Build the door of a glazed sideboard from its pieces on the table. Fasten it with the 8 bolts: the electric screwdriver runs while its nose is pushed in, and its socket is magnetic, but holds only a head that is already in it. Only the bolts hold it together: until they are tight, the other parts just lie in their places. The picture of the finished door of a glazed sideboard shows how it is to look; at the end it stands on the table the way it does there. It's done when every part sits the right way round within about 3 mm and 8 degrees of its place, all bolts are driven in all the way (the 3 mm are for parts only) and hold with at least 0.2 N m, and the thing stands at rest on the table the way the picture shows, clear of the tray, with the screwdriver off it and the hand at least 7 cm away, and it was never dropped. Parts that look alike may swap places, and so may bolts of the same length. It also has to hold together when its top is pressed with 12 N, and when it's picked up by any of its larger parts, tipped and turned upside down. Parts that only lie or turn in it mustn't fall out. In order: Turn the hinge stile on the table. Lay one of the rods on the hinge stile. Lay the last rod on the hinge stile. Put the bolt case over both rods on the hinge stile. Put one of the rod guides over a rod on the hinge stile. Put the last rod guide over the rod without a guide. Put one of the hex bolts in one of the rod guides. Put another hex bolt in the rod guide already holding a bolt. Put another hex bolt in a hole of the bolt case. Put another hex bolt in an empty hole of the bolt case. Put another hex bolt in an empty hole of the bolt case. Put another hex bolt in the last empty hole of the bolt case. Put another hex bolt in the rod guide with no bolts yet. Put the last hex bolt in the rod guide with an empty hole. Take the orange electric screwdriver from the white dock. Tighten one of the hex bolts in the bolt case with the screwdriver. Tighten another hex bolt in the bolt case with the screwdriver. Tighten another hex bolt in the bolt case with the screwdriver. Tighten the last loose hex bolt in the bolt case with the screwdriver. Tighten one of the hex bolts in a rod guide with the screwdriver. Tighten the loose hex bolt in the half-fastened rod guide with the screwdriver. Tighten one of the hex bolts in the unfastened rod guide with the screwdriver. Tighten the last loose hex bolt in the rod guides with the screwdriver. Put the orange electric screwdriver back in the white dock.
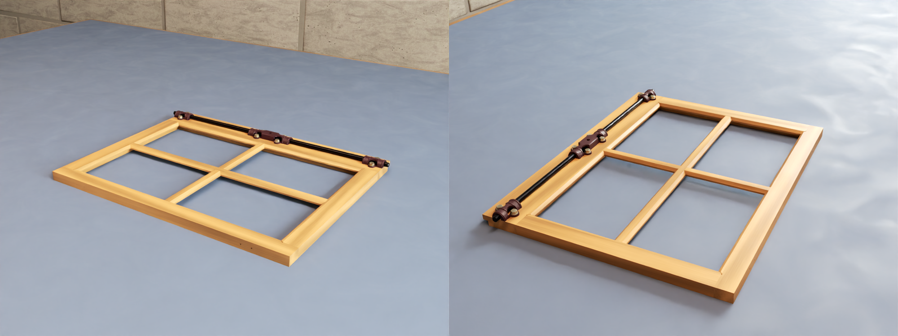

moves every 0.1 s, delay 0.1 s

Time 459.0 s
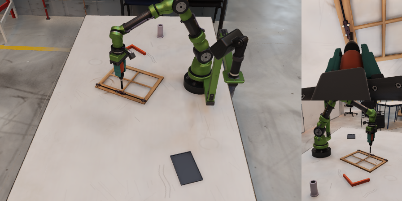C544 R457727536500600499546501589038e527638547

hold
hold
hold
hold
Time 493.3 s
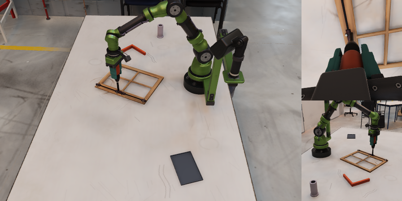C544 R451732538500600499545500590038e521642547

R501506501
hold
hold
hold
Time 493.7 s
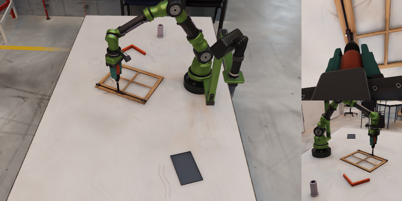C544 R451732538500600499546501589038e521641547

hold
hold
hold
hold
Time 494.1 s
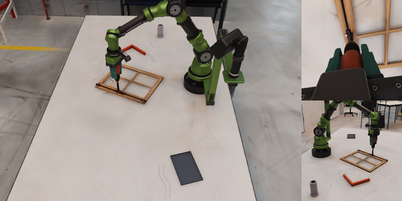C544 R451732538500600499546501589038e521641547

hold
hold
hold
hold
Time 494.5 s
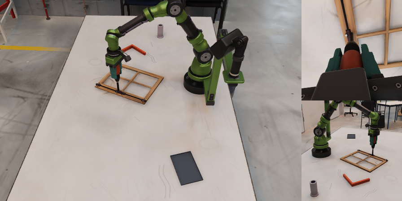C544 R451732538500600499546501589038e521641547

hold
hold
hold
hold
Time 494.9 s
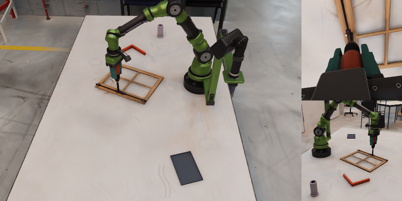C544 R451732538500600499546501589038e521641547

hold
hold
hold
hold
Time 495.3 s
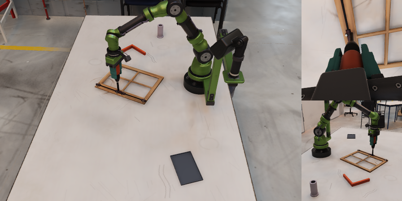C544 R451732538500600499546501589038e521641547

hold
hold
hold
hold
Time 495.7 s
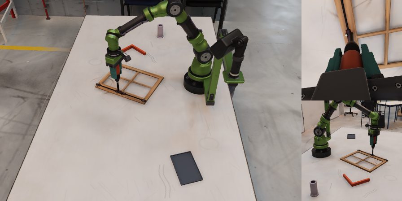C544 R451732538500600499546501589038e521641547

hold
hold
hold
hold
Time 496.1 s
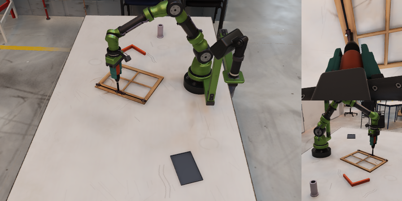C544 R451732538500600499546501589038e521641547

hold
hold
hold
hold
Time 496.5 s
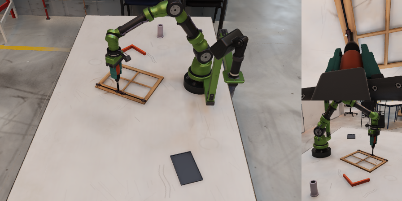C544 R451732538500600499546501589038e521641547

hold
hold
hold
hold
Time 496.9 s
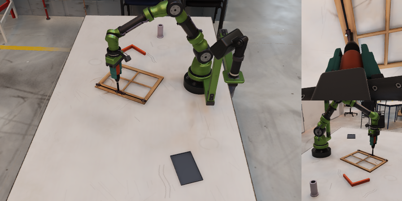C544 R451732538500600499546501589038e521641547

hold
hold
hold
hold
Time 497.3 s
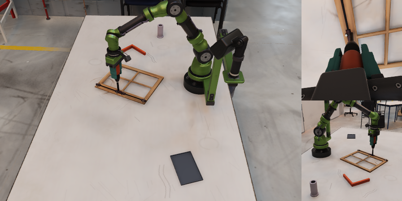C544 R451732538500600499546501589038e521641547

hold
hold
hold
hold
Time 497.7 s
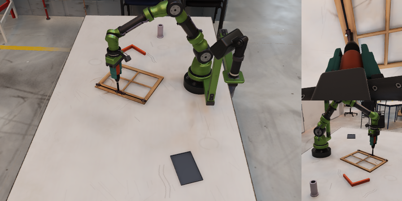C544 R451732538500600499546501589038e521641547

hold
hold
hold
hold
